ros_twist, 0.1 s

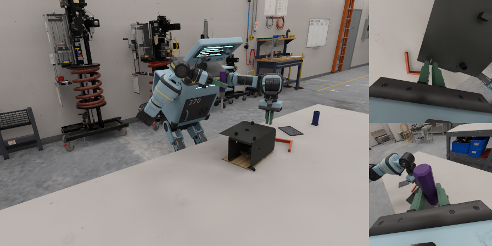R 567 -203 416, 53 76 -38, 82 -57 0, 28. L 614 90 180, -2 5 -100, -94 -34 1, 9. Base. Camera 1352 -924 624, -79 50 -35, 54 84 -4

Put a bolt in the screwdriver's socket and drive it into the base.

right_twist: {linear: {x: 0.000, y: 0.000, z: 0.000}, angular: {x: 0.00, y: 0.00, z: 0.00}}
right_gripper: {position: 0.000}
left_twist: {linear: {x: 0.000, y: 0.000, z: 0.000}, angular: {x: 0.00, y: 0.00, z: 0.00}}
left_gripper: {position: 0.010}
cmd_vel: {linear: {x: 0.000, y: 0.000}, angular: {z: 0.00}}
